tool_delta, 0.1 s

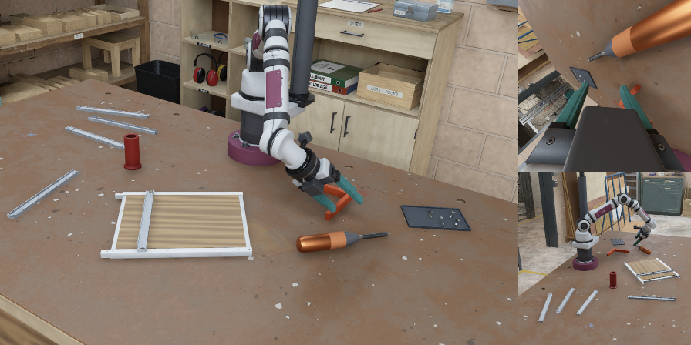R 226 606 1052, 68 69 26, -72 57 39, 60. Camera 690, 3 46 89, 100 -6 0

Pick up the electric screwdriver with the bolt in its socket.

R516498491507495530500
